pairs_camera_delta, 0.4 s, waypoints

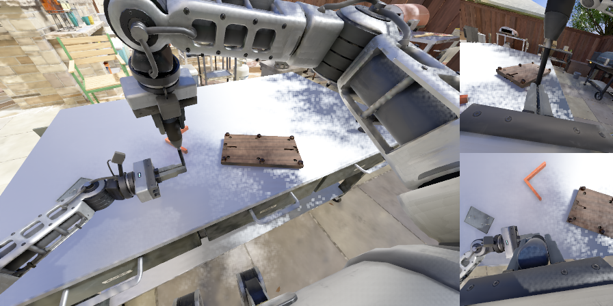R -135 -64 355, -17 45 87, 87 -34 35, 34. L -143 45 456, 89 -28 37, 46 63 -63, 3. Base. Head -18 45. Camera 461, 0 -71 -71

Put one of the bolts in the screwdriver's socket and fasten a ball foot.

R: position x=+0 y=+2 z=+2 rotation rx=+0.0 ry=+0.2 rz=-0.1 grip=-10 | L: position x=+0 y=-1 z=-1 rotation rx=+0.1 ry=+0.3 rz=-0.2 grip=+2 | base forward=+0 left=+0 turn_left=+0.0
